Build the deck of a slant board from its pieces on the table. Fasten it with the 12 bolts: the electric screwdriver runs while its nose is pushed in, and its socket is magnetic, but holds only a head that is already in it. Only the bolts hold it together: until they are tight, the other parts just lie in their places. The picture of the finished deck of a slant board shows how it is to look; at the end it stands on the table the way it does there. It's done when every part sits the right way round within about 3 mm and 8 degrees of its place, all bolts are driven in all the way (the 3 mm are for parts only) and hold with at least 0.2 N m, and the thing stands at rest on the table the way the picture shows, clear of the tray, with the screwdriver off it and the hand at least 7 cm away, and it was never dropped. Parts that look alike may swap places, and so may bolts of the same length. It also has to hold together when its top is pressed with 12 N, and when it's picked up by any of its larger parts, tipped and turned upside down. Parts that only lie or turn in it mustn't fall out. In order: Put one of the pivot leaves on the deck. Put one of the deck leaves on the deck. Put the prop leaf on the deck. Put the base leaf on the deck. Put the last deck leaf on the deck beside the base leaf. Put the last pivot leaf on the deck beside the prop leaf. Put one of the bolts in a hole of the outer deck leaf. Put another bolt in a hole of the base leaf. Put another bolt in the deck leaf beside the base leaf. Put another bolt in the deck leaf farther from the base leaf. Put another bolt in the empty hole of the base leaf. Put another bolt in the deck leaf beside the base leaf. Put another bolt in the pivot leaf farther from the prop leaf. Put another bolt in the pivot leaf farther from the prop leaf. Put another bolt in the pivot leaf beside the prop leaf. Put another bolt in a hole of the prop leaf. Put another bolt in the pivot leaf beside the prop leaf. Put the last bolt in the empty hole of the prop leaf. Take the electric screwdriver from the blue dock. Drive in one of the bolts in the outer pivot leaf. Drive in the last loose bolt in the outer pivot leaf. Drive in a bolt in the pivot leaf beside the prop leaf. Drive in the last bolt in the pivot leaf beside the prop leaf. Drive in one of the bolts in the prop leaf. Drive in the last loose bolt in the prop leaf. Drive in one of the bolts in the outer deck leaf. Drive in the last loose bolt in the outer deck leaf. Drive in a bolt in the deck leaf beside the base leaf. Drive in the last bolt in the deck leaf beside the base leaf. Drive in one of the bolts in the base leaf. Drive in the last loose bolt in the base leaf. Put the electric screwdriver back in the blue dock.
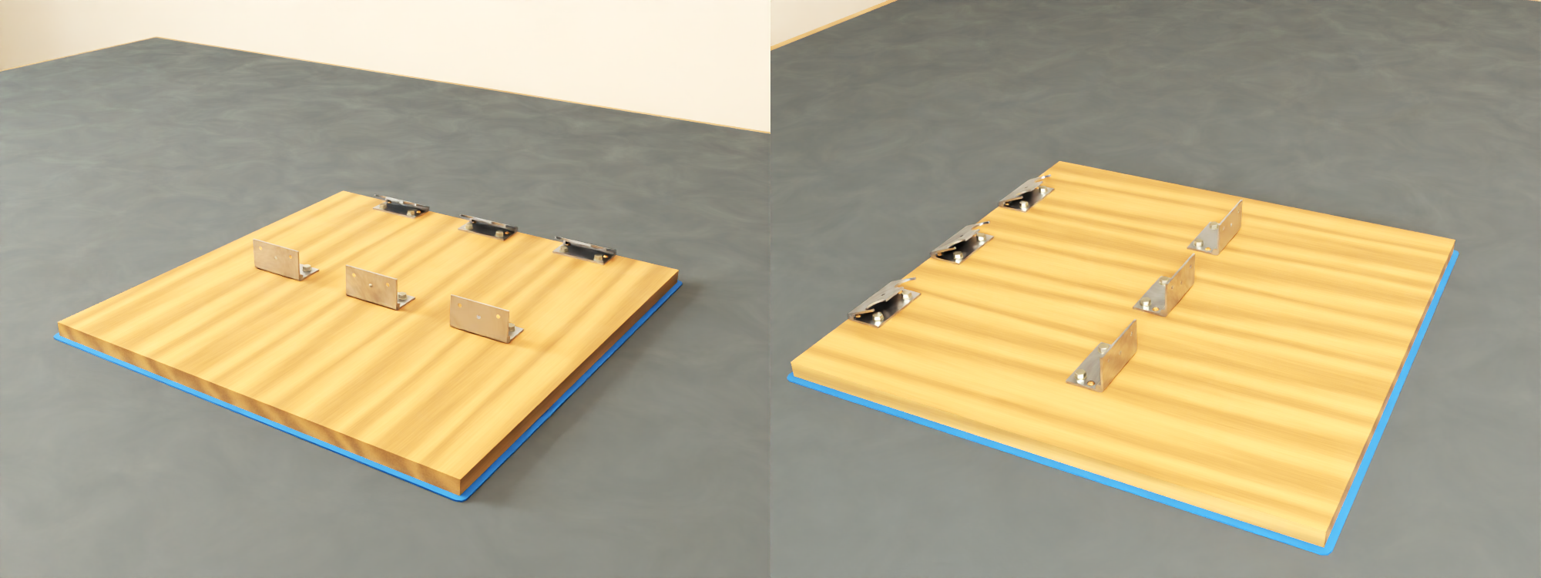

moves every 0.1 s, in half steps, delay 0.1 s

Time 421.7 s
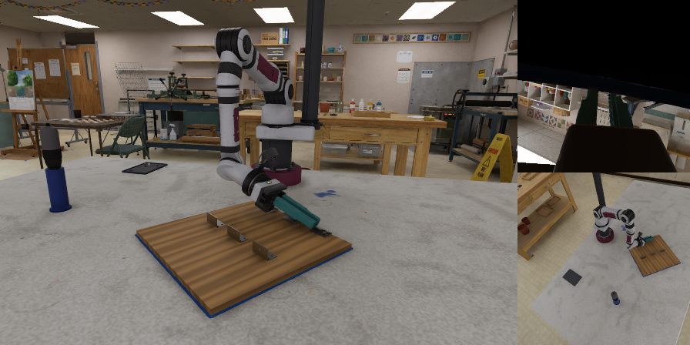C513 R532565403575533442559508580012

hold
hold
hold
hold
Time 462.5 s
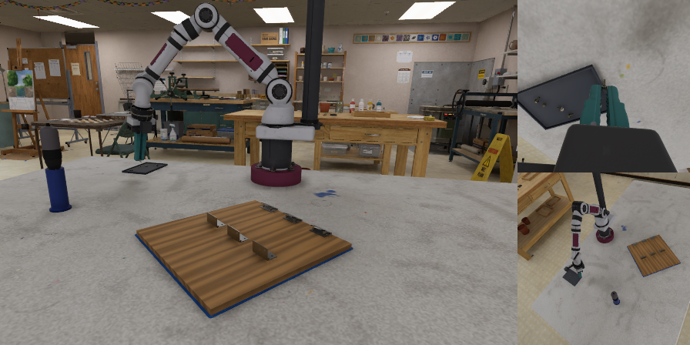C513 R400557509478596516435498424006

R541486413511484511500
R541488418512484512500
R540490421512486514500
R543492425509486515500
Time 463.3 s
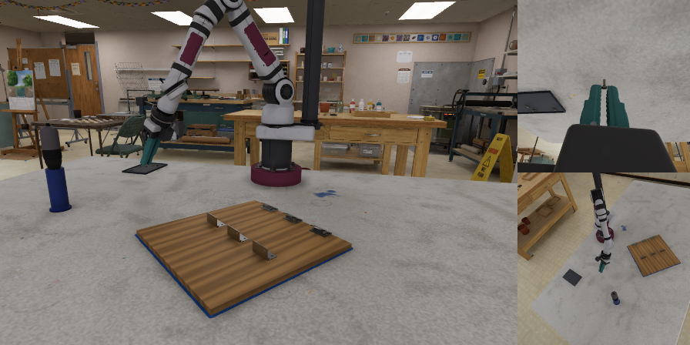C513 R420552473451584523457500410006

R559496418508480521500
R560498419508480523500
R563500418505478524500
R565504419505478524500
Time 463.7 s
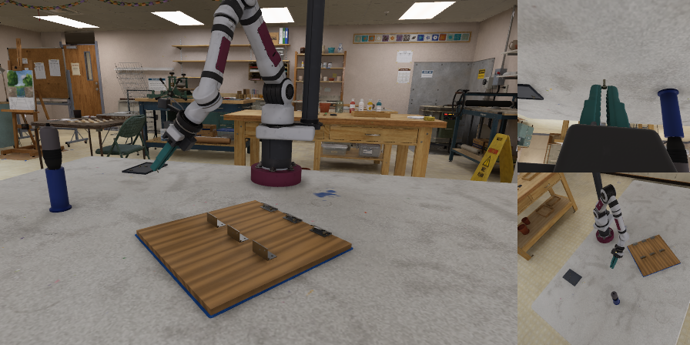C513 R434551455434572519471499404006

R564508421503480523500
R566508421502478525500
R570510423500478526500
R571514424498478525500
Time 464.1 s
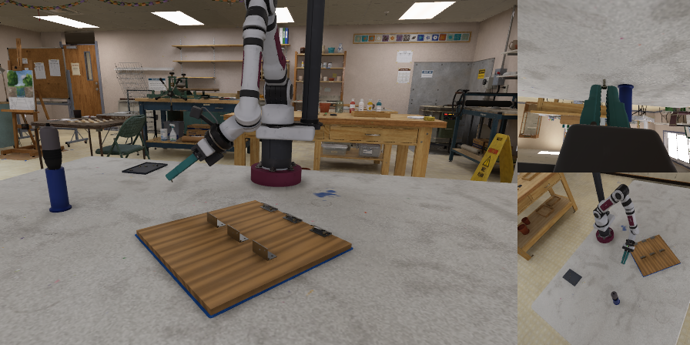C513 R447552440420559511485498401006

R573516425498478525500
R574518429496478524500
R576522434494480524500
R570520443493482521500
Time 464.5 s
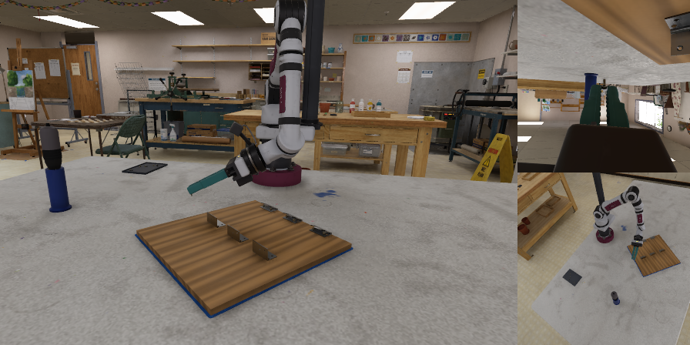C513 R465556423409541495504495400006

R559516453495484517500
R545516467495488511500
R534516477497492507500
R521516487498494506500
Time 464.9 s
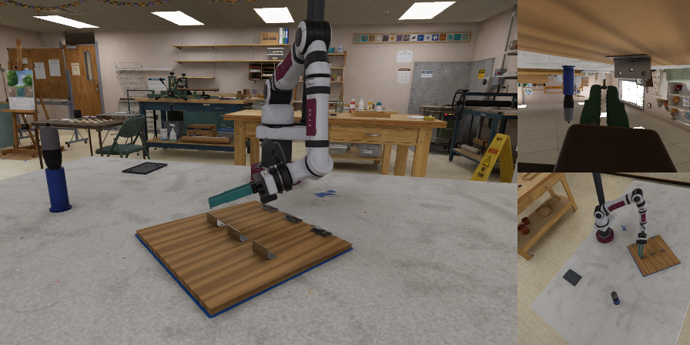C513 R475560415406531485513492401006

R509518493
R503518497
R501512498
R500508500
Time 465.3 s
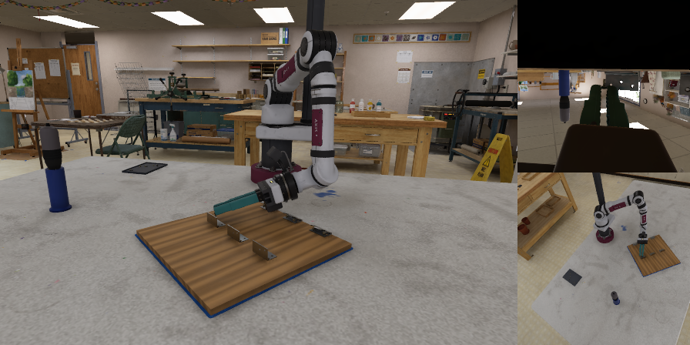C513 R477563414406530484515492401006

hold
hold
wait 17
R498502499501500498500
hold
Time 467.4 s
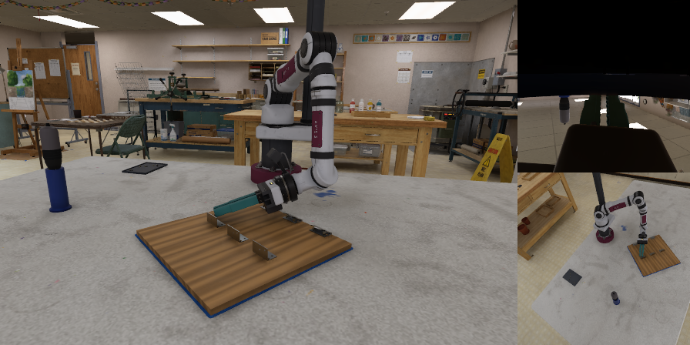C513 R477564414406530484515492401006

R498502499501500498500
R500504500
hold
hold
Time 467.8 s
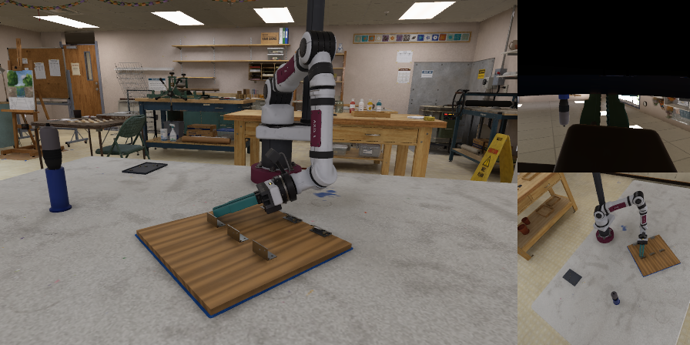C513 R476565414407532484514492401006

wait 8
R500502500
R500504500
R500504500
R500504500
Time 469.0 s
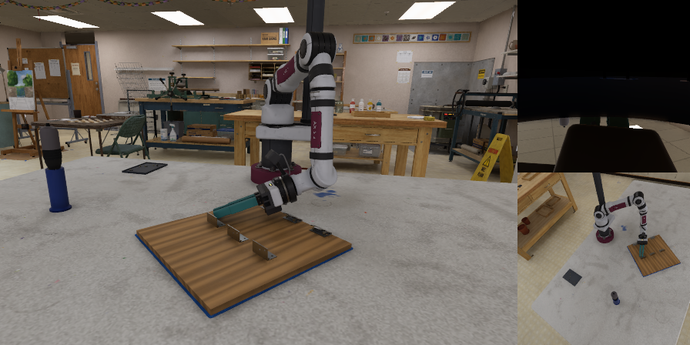C513 R477565414407532484515492401006

R500504500
R500504500
R500504500
hold
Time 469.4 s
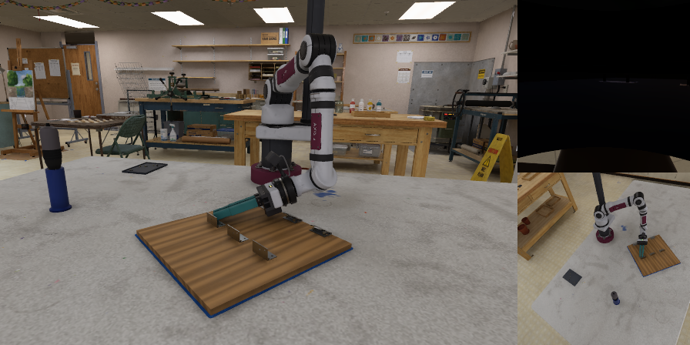C513 R477566414407532484515492401006

hold
hold
hold
hold
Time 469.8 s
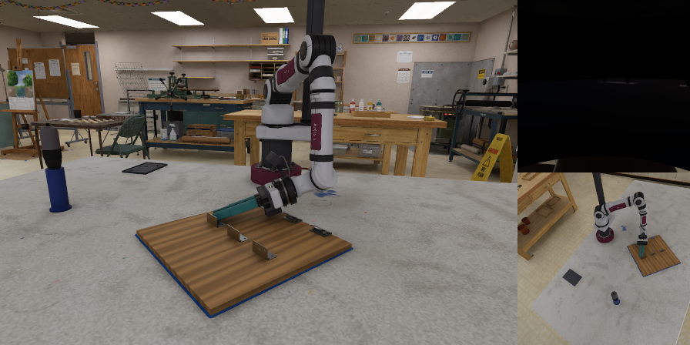C513 R477566414407532484515492401006

hold
hold
hold
hold
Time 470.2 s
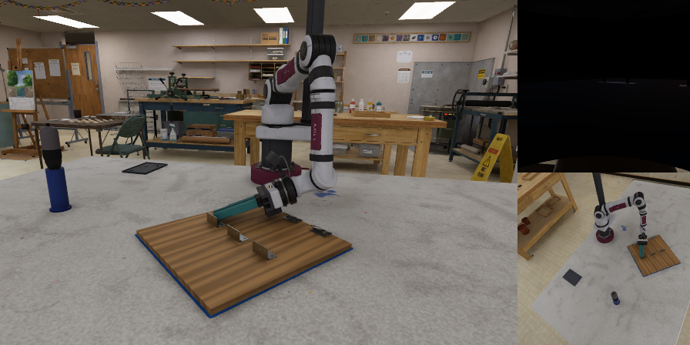C513 R477566414407532484515492401006

R498502499500500500505
hold
hold
hold
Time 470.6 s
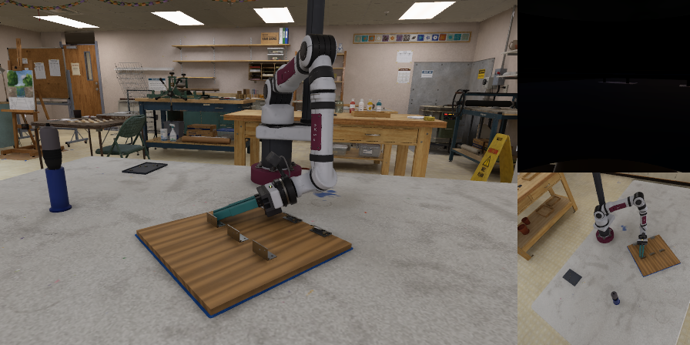C513 R476566414406531484515492401011

R500500500
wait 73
R500498500
R500490500
R499482502
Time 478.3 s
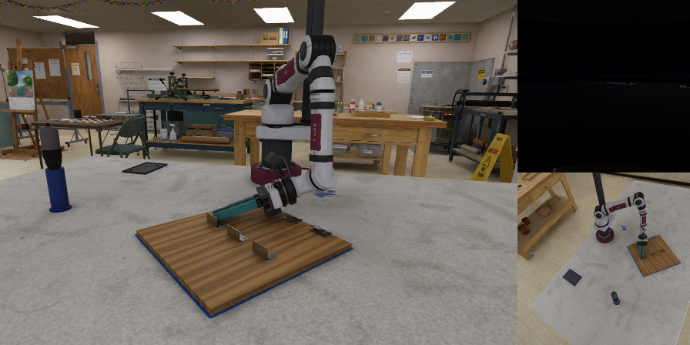C513 R476566414407532484515492401011

R497476501498502499500
R494476504494506498500
R486480507488512497500
R477486514482520497500
